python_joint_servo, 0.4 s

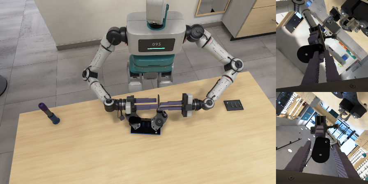R joints 24 38 -31 102 -52 58 -107, 422 -19 210, -1 100 0, -86 -1 -50, 58. L joints 53 52 -74 98 -13 45 -54, 438 21 202, 1 -100 0, 62 0 -78, 14. Torso joints 320. Base. Camera 926 -127 1114, -54 1 -84, 4 100 -1
right.servo_j([0.417, 0.671, -0.546, 1.785, -0.907, 1.019, -1.860])
right.gripper.move(0.058)
left.servo_j([0.924, 0.912, -1.294, 1.718, -0.230, 0.791, -0.935])
left.gripper.move(0.014)
torso.move(0.320)
base.move(0.000, 0.000, 0.000)

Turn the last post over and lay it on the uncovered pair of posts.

right.servo_j([0.431, 0.650, -0.568, 1.789, -0.932, 0.994, -1.842])
left.gripper.move(0.000)
